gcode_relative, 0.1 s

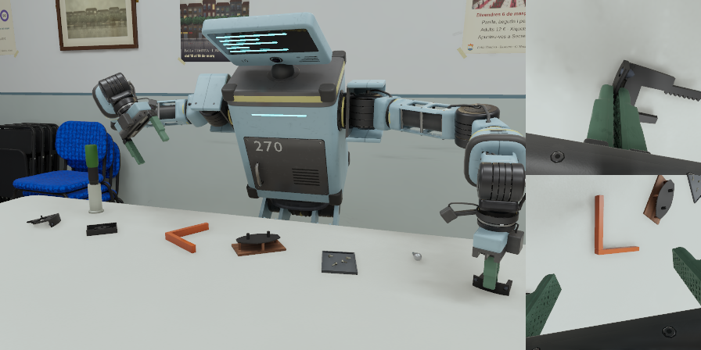R 394 -303 229, 10 59 -80, 16 78 60, 110. L 530 541 24, -14 4 -99, -91 39 15, 3. Base. Camera 1408 363 397, -93 -31 -20, -32 95 0

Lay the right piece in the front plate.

T1 G91 G1 X4.6 Y15.2 Z-7.8 A1.6 B-0.2 C1.7 S110.0
T2 G91 G1 X0.0 Y0.0 Z0.0 A0.0 B0.0 C0.0 S0.0
